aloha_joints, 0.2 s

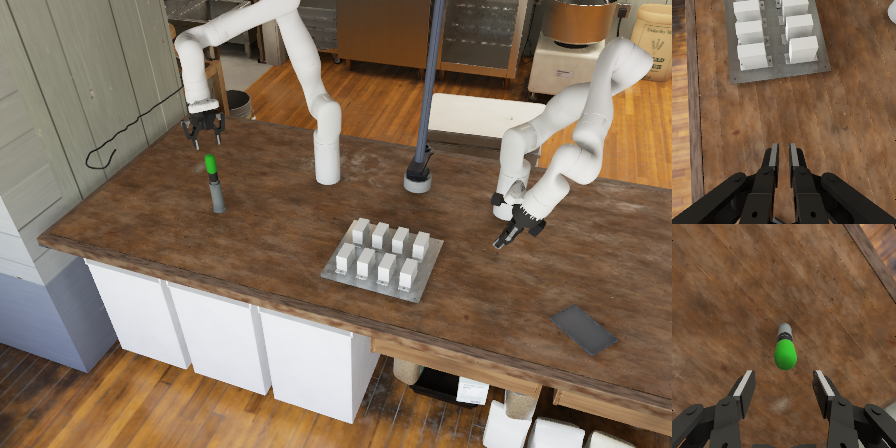R joints -41 17 6 92 -3 71 93, 362 -622 276, 1 1 -100, 73 -69 0, 62. L joints -52 38 -54 97 6 64 100, 459 342 201, -7 -41 -91, -99 17 0, 11. Camera 1689 368 1190, -72 -30 -62, -36 93 -3
[-0.909, 0.657, -0.943, 1.701, 0.110, 1.124, 1.742, 0.13, -0.708, 0.296, 0.097, 1.612, -0.044, 1.232, 1.631, 0.73]

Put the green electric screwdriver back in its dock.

done
